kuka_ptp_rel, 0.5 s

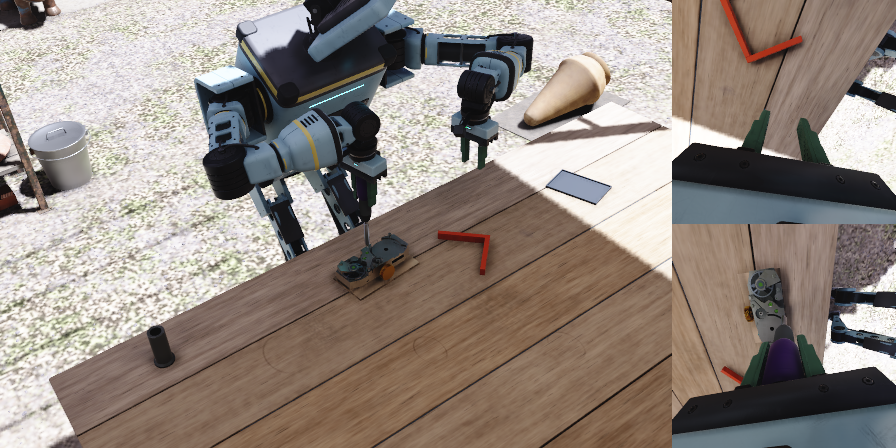R joints 128 33 -85 114 -81 96 163, 435 -112 197, -1 -1 -100, -99 -17 1, 36. L joints 119 45 -78 112 94 -101 -13, 472 198 182, 0 0 -100, -99 -16 0, 39. Torso joints 359. Base. Camera 1669 -934 1288, -68 40 -62, 56 82 -8

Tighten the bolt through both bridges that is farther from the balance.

R: PTP_REL {A1 -0.45, A2 0.19, A3 -0.27, A4 0.40, A5 -0.82, A6 -0.50, A7 0.12}
R: GRIP(26.5)
